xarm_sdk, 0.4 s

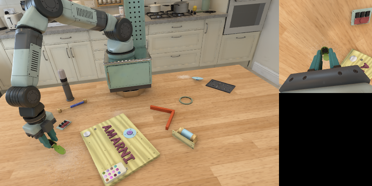R 427 -356 65, -2 4 -100, -87 50 4, 25. Camera 945 -31 575, -84 8 -54, 13 99 -7
arm.set_servo_cartesian([426.6, -355.9, 64.7, 178.0, 1.5, -120.0])
arm.set_gripper_position(223)

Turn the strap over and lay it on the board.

arm.set_servo_cartesian([429.4, -350.8, 79.0, 177.2, -17.2, -119.7])
arm.set_gripper_position(179)
